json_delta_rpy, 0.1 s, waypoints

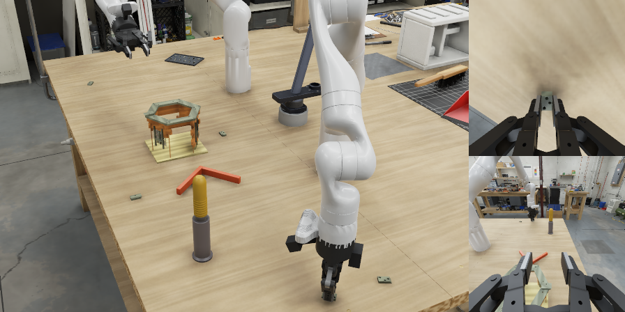R 507 -58 308, 0 97 -24, 100 0 0, 44. L 352 755 34, -1 0 -100, -69 -73 0, 15. Camera 864 1395 827, -36 -78 -51, -91 42 0

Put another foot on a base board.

{"right": {"position": {"x": 1.4, "y": -6.5, "z": 32.7}, "rotation": {"roll": 11.0, "pitch": -0.1, "yaw": 0.0}}, "left": {"position": {"x": 11.7, "y": -47.7, "z": 64.7}, "rotation": {"roll": -6.3, "pitch": 0.5, "yaw": 2.8}, "grip": 0.00}}
